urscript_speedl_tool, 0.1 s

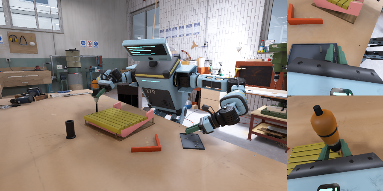R -298 218 991, -50 55 -66, -80 -1 60, 35. L 229 362 784, -80 51 32, 38 0 93, 13. Base. Camera 1153, 0 22 98, 100 0 0

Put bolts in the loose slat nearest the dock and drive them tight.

speedl(in_tool([0.000, 0.000, 0.000, 0.00, 0.00, 0.00]), a=5) # right
rq_move(255) # right
speedl(in_tool([0.000, 0.000, 0.000, 0.00, 0.00, 0.00]), a=5) # left
rq_move(225) # left
set_base([0.000, 0.000, 0.00])
